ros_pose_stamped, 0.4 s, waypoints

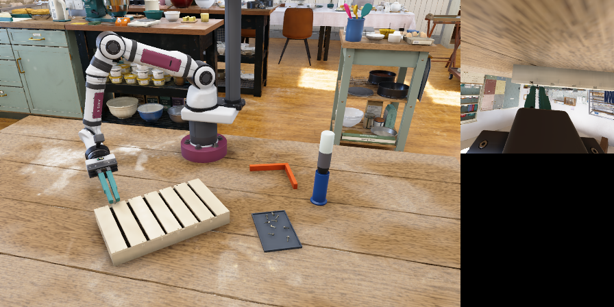R 412 -132 815, 67 63 -39, -68 73 1, 6. Camera 1113 360 1376, -86 -20 -47, -23 97 0
pose: {position: {x: 0.4117, y: -0.1320, z: 0.8153}, orientation: {x: -0.303, y: 0.778, z: 0.204, w: 0.511}}
gripper: {position: 0.0062}

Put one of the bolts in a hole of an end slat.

pose: {position: {x: 0.4111, y: -0.1312, z: 0.8143}, orientation: {x: -0.302, y: 0.778, z: 0.203, w: 0.512}}
gripper: {position: 0.0212}
